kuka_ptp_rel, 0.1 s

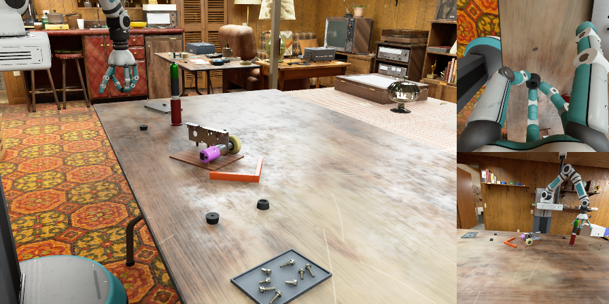R joints -44 39 111 0 30 89, 413 343 130, 0 0 -100, 70 -72 0, 22, tips 0 -20 147, 98 -32 141, 11 15 147, -11 15 147, -98 -32 141. Torso joints 755. Base. Camera 178 -1259 437, 37 86 -35, 92 -39 0

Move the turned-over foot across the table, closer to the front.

PTP_REL {A1 2.36, A2 -1.23, A3 2.05, A4 -0.04, A5 -0.65, A6 0.18}
GRIP(7.2)
